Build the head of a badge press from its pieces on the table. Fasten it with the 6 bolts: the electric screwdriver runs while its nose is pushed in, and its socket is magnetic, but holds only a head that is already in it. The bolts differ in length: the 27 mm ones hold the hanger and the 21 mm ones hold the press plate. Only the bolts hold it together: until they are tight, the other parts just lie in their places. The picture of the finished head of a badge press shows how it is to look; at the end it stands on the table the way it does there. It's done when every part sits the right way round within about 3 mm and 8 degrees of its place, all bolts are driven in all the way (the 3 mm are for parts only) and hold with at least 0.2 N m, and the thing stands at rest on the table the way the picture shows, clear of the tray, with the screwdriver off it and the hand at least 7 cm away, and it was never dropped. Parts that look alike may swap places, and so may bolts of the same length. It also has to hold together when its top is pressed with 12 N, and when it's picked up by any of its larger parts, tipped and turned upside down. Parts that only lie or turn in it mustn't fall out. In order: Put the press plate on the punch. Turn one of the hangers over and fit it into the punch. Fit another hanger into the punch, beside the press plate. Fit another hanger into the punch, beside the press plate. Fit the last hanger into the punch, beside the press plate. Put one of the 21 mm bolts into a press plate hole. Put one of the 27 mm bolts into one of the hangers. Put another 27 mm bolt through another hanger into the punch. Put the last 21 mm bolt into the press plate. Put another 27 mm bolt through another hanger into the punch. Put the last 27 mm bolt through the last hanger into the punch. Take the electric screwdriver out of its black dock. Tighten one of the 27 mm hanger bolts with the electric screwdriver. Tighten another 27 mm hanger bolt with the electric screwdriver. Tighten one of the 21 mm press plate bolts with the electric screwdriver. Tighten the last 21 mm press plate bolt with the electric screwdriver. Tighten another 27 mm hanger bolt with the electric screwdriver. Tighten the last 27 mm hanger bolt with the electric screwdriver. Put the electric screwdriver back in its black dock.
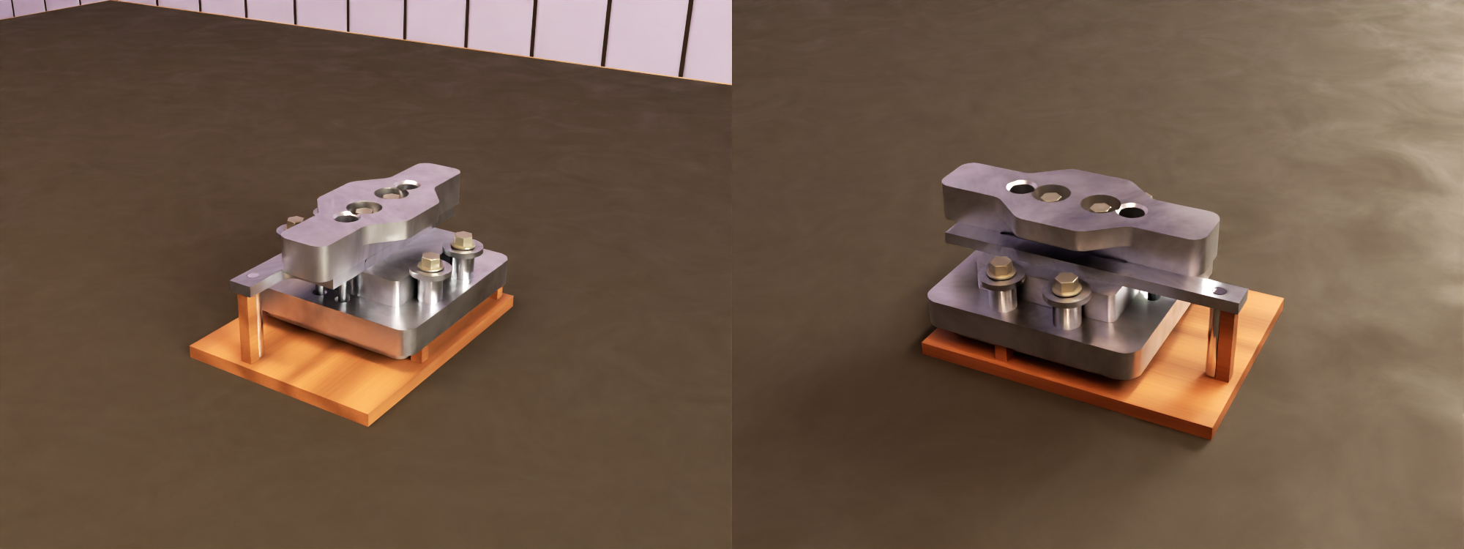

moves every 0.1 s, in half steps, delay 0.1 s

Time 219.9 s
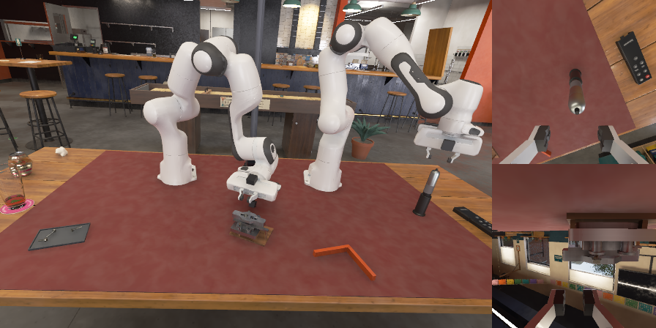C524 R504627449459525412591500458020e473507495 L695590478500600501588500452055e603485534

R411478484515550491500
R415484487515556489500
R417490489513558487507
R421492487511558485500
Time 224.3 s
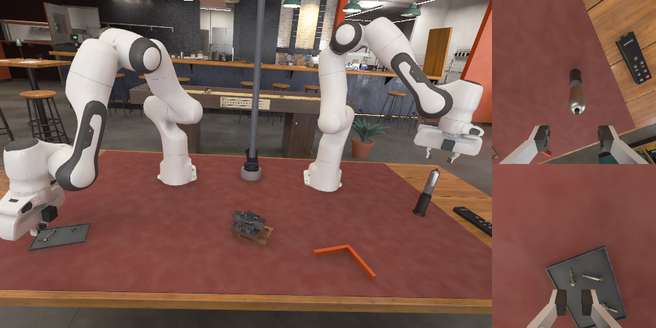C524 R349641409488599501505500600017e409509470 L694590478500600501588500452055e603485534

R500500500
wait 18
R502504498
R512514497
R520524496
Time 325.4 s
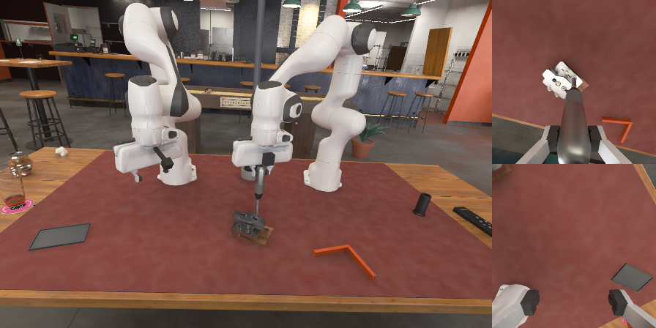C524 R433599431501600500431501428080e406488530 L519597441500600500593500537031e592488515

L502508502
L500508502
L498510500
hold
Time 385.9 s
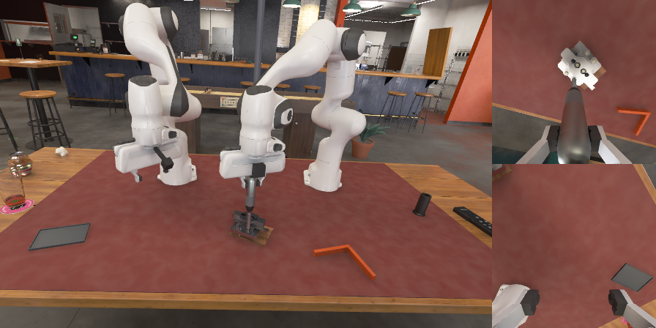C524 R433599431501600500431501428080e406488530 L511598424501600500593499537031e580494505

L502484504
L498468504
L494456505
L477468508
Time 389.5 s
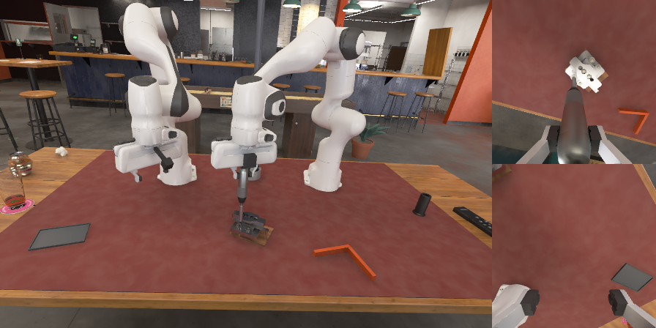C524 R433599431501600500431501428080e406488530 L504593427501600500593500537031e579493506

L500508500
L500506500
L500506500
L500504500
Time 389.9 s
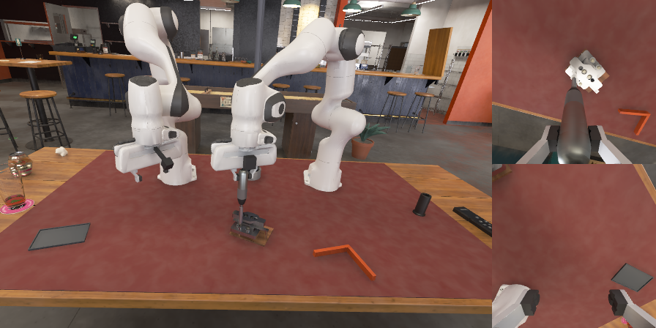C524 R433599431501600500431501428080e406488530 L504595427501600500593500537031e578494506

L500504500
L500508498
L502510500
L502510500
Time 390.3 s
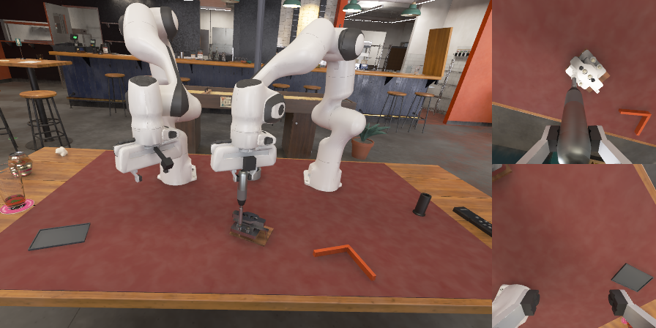C524 R433599431501600500431501428080e406488530 L504596426501600500593500537031e578494506

hold
hold
L502508502
hold
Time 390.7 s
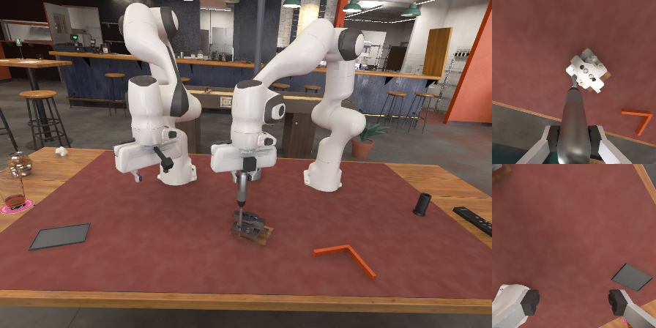C524 R433599431501600500431501428080e406488530 L504596426500600499593500537031e578494505

hold
hold
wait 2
L500506500
L500508502
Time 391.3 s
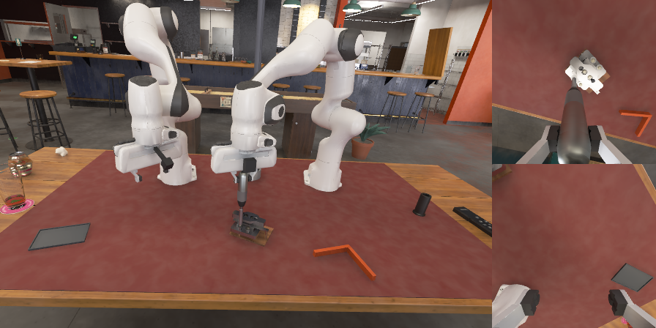C524 R433599431501600500431501428080e406488530 L504597426501600500593499537031e578494505

L500508502
L500508500
hold
L500508498
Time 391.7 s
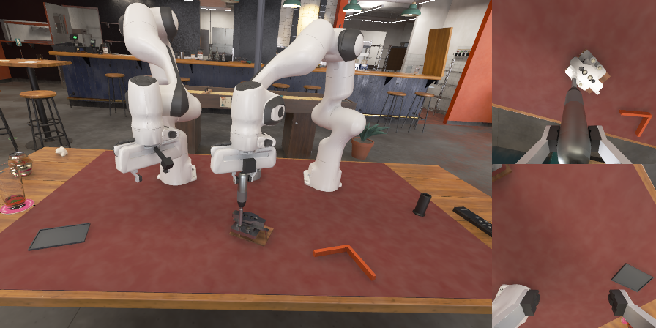C524 R433599431501600500431501428080e406488530 L504597426501600500593499537031e578494505

L502508498
hold
L504508500
hold
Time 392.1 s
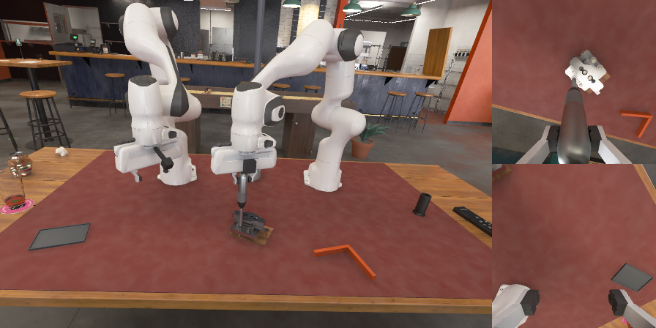C524 R433599431501600500431501428080e406488530 L504598426500600500593499537031e578494505

L502508502
L500508502
L498510500
hold
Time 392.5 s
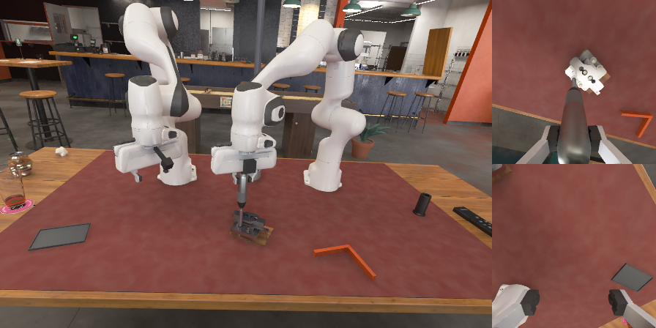C524 R433599431501600500431501428080e406488530 L504598426501600500593499537031e577495505

hold
L502508498
hold
L502510500
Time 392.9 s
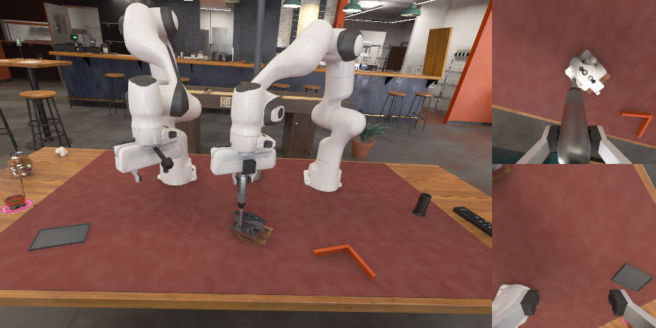C524 R433599431501600500431501428080e406488530 L504598426501600501593499537031e577495505

hold
hold
L500508500
hold
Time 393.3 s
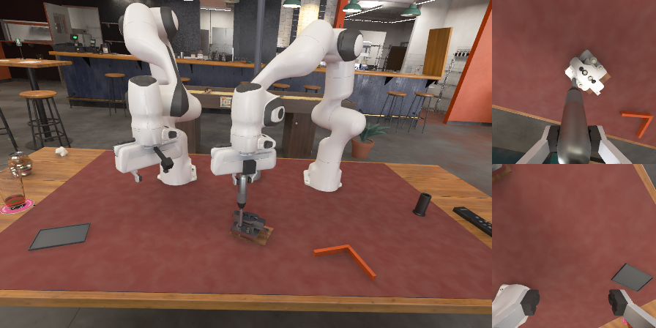C524 R433599431501600500431501428080e406488530 L504598426501600500593499537031e577495505

L500510498
L502510498
L502510500
L502510500
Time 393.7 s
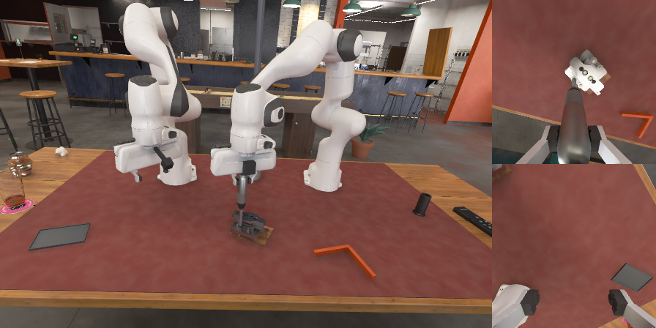C524 R433599431501600500431501428080e406488530 L504599426501600501593499537031e577495505

hold
L502510500
L502510500
hold
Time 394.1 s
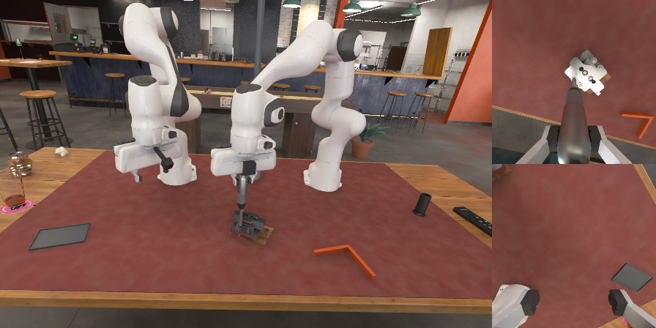C524 R433599431501600500431501428080e406488530 L504599426501600501593499537031e577495505

L500510500
hold
hold
L502510500
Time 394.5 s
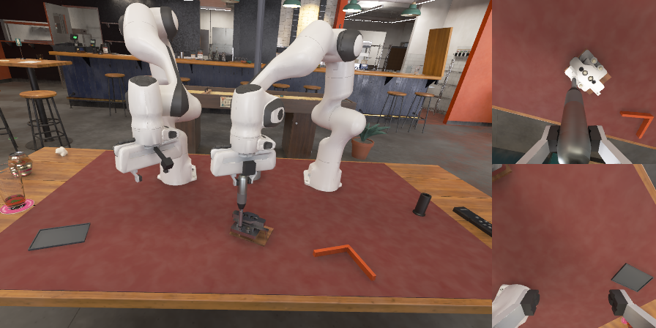C524 R433599431501600500431501428080e406488530 L504599426501600500593499537031e577495504

L502512500
hold
L500512500
hold
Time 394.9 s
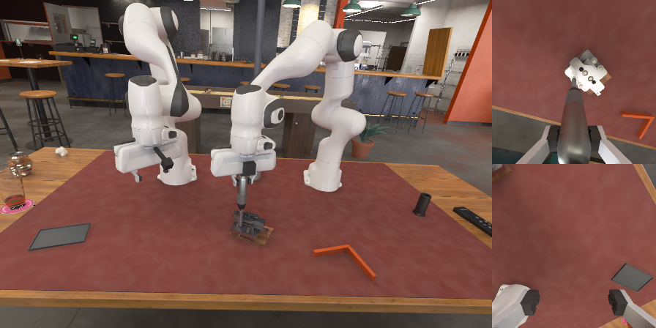C524 R433599431501600500431501428080e406488530 L504599426501600500593499537031e577495504

hold
hold
hold
hold
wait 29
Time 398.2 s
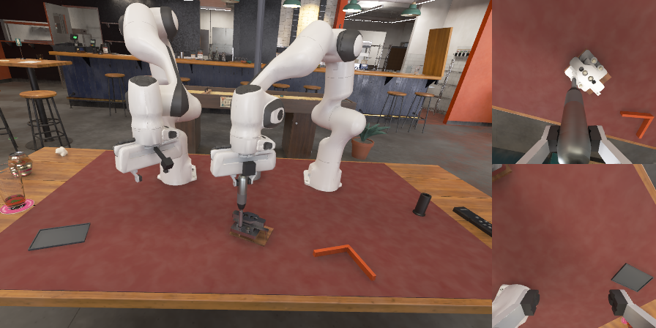C524 R433599431501600500431501428080e406488530 L504599426501600500593499537031e577495504

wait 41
L500506502
L500498502
L500492500
L500488500
L500476500
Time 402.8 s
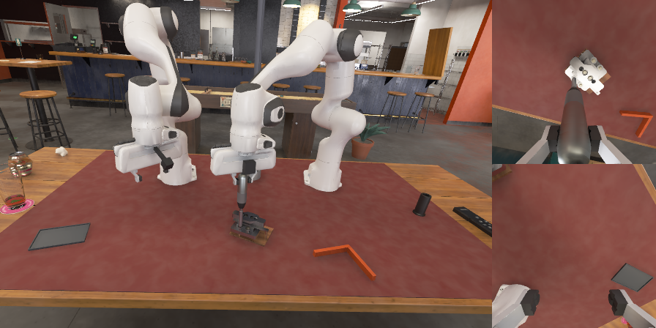C524 R433599431501600500431501428080e406488530 L504598426501600500593499537031e577495505

L504462498
L516452499
L536452503
L563456514
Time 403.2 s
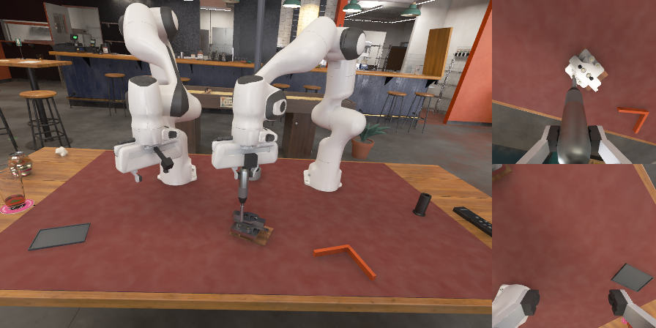C524 R433599431501600500431501428080e406488530 L506592426501600500593499537031e581493507

L588466522500492500500
L602474527500466500500
L604480529502440498500
L600486529502426498500
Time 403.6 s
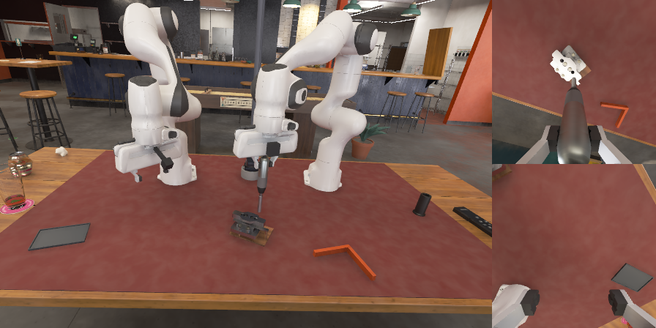C524 R433599431501600500431501428080e406488530 L523584430500600499589501546031e595487515

L594490526502420498500e569492542
L592488524502418500500
L590486524502418500500
L588486526500418498500
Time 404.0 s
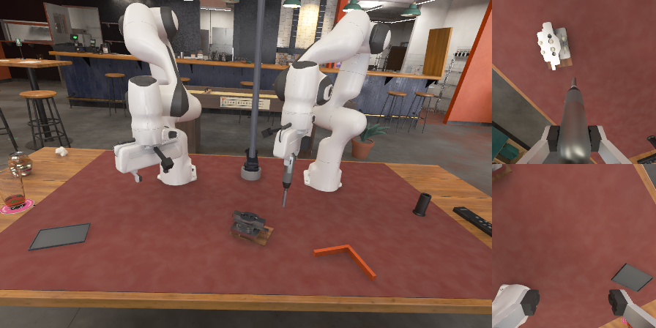C524 R433599431501600500431501428080e406488530 L546582437500600500541500591031e613486528

L586490526500418498500
L584490525500418498500
L582490523502418500500
L578490523502418500500
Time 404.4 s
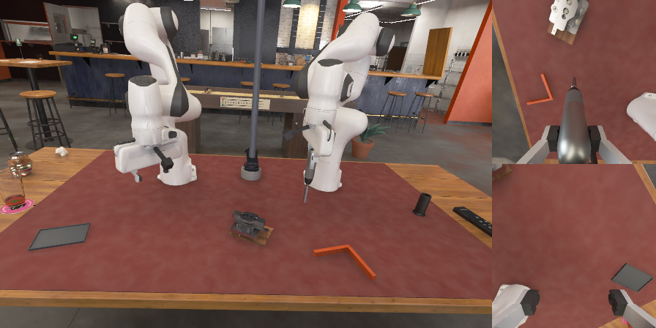C524 R433599431501600500431501428080e406488530 L562580442500600500488500599031e620487538

L578492523502418498500
L578494523500418498500
L578494521500418500500
L579494519500418500500
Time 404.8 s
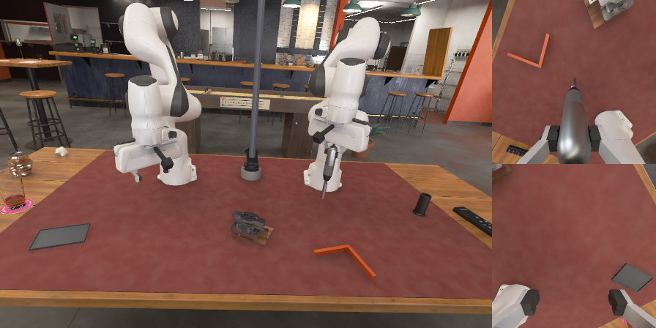C524 R433599431501600500431501428080e406488530 L581578447500600500427500568031e623491556

L577492519500418498500
L577494517502418498500
L575494515500420500500e474514540
L577496515500420500500
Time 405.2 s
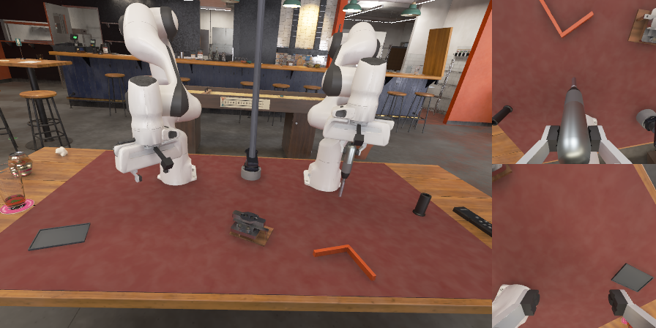C524 R433599431501600500431501428080e406488530 L597577451500600501401500513031e618495566

L577494513500418498500
L575494515502418498500
L573492518500420498500
L575494521500420500500
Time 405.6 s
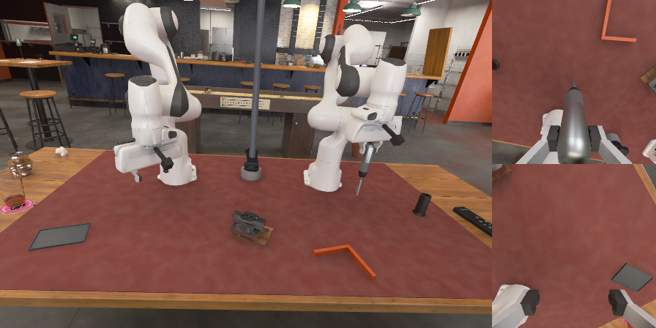C524 R433599431501600500431501428080e406488530 L614577455500600501412500453031e609497572

L576494521500418500500
L577494519500418500500
L577492519500420498500
L578492521500420498500e461494483
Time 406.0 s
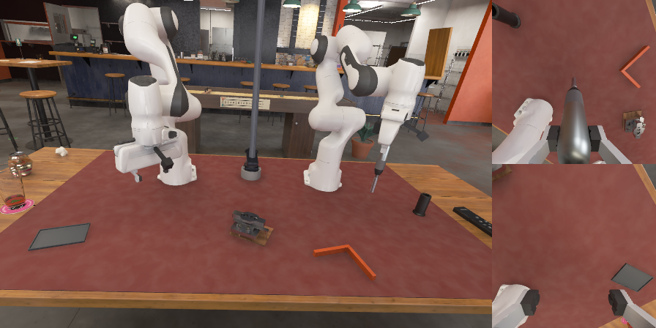C524 R433599431501600500431501428080e406488530 L630576459499600500455500411031e598497572

L580494523500418498500
L582496523500418500500
L586498524500420500500
L590502524500420498500
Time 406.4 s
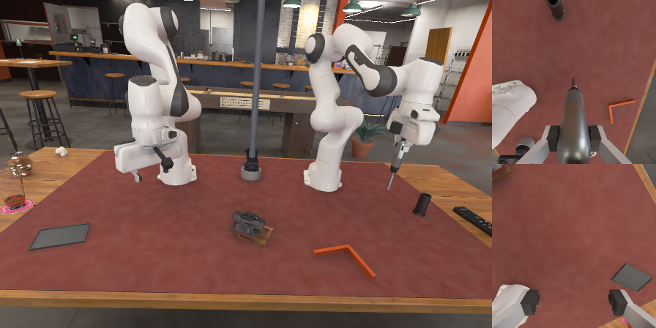C524 R433599431501600500431501428080e406488530 L645575463499600500508500400031e592496568

L594504524502420498500
L600506525502420500500
L606504523500424498500
L608506525500436498500
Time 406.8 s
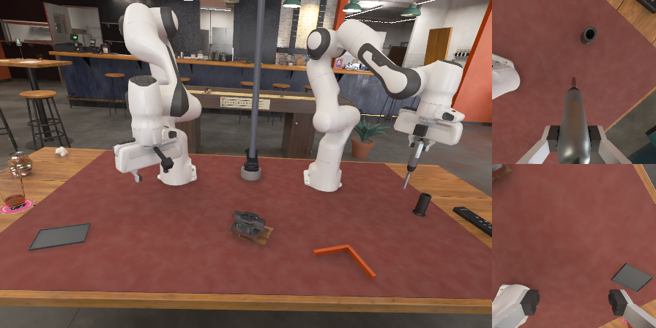C524 R433599431501600500431501428080e406488530 L665576468499600500564501423031e590491555

L606506525500450498500
L596514524500472498500
L580520521
L551528514
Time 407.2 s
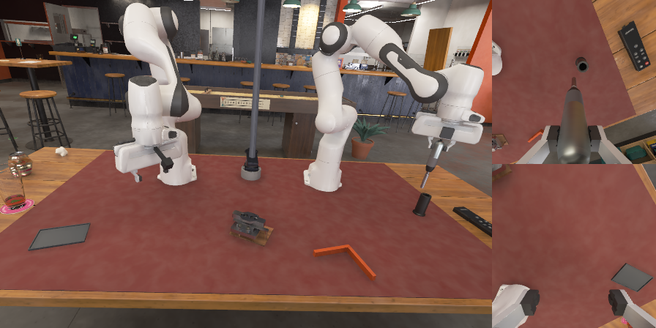C524 R433599431501600500431501428080e406488530 L687578474500600500588500452031e597487543

L525528508
L510518503
hold
hold
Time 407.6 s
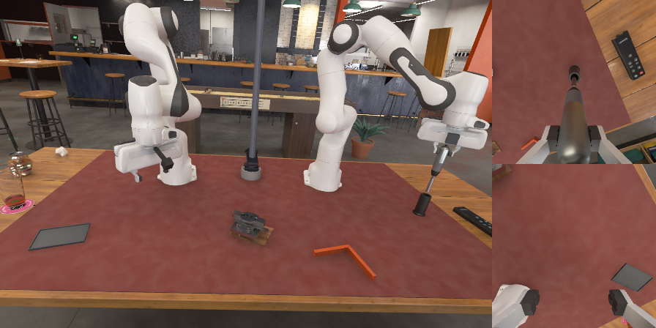C524 R433599431501600500431501428080e406488530 L695583476500600500588500452031e603486539

hold
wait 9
L500502500
L500512500
L500526500
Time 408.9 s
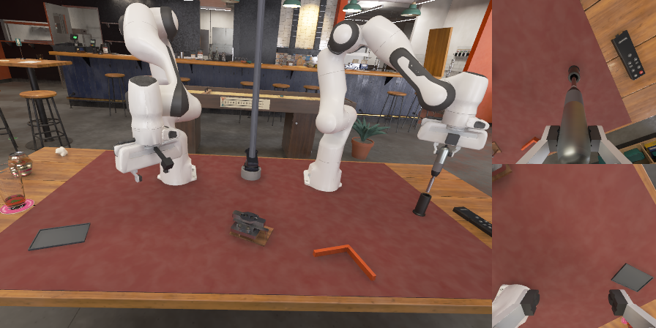C524 R433599431501600500431501428080e406488530 L695583476500600500588500452031e603486538

L500540498
L500548498
L502556500
L504558502
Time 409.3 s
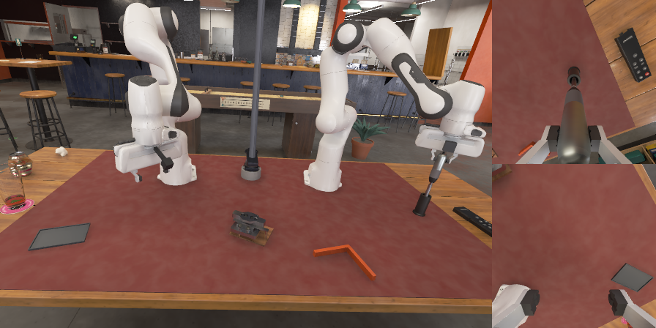C524 R433599431501600500431501428080e406488530 L695592476500600500588500452031e607485535

L502556504
L500546504
L498532502
L500520500
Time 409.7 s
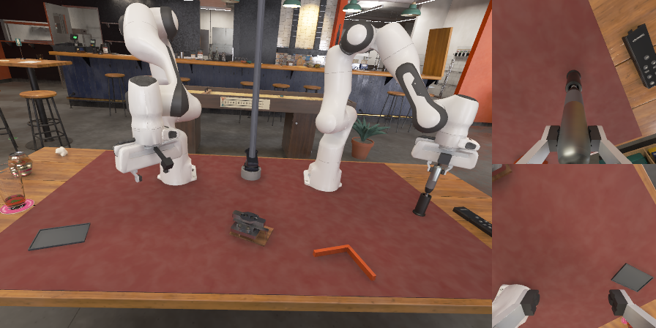C524 R433599431501600500431501428080e406488530 L695605477500600500588500452031e614486529

L500512500
L498510500
L500506500
hold
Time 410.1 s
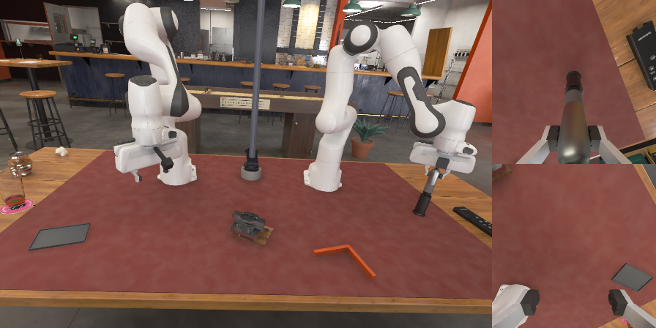C524 R433599431501600500431501428080e406488530 L695607476500600500588500452031e615486528

hold
L500500502
hold
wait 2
L502502502502500500520
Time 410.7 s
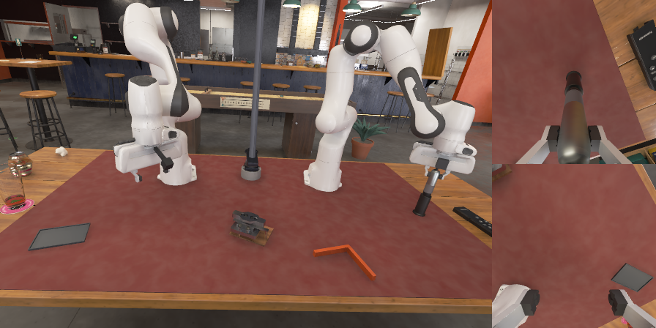C524 R433599431501600500431501428080e406488530 L695608476500600499588500452031e615486527

hold
hold
hold
hold
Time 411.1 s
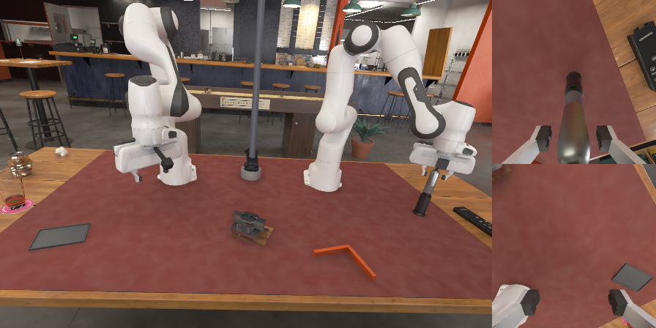C524 R433599431501600500431501428080e406488530 L695608476500600500588500452051e616486527

hold
L498494500500500500528
L498482500
L498466498
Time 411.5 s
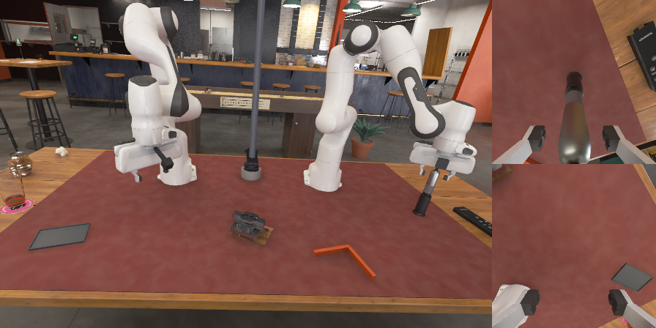C524 R433599431501600500431501428080e406488530 L695607477500600500588500452073e615486527

L498452496
L500444496
L500442498
L500450502
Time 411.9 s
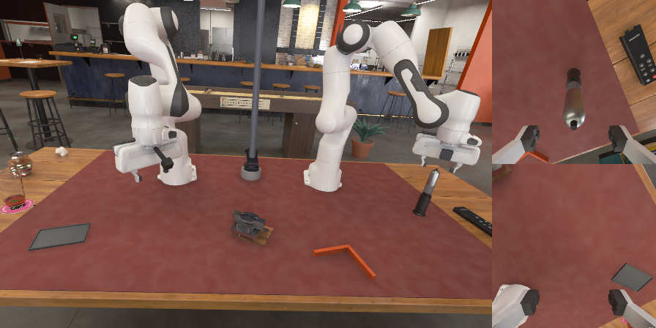C524 R433599431501600500431501428080e406488530 L694595476500600500588500452079e608485534

L502460504
L502476504
hold
L500498500
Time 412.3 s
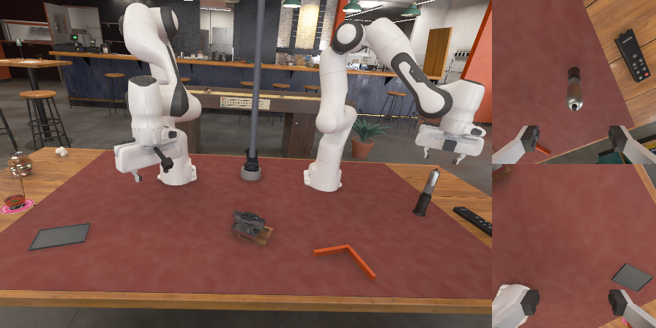C524 R433599431501600500431501428080e406488530 L695589477500600500588500452079e606486536

hold
hold
hold
hold
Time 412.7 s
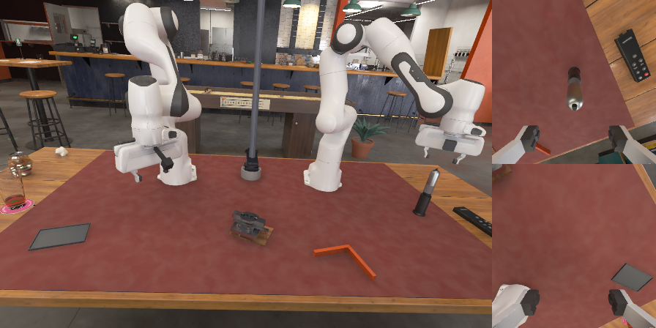C524 R433599431501600500431501428080e406488530 L695589477500600500588500452079e606486536

hold
hold
hold
hold
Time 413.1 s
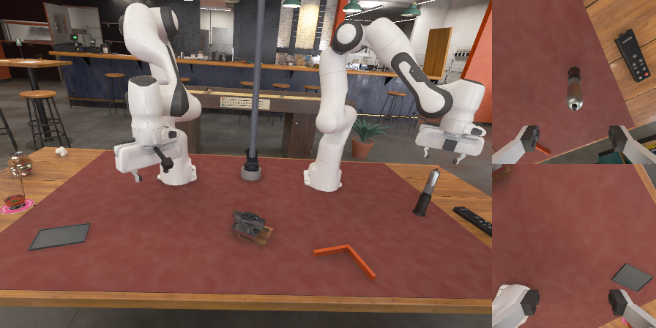C524 R433599431501600500431501428080e406488530 L695589477500600500588500452079e606486536

done
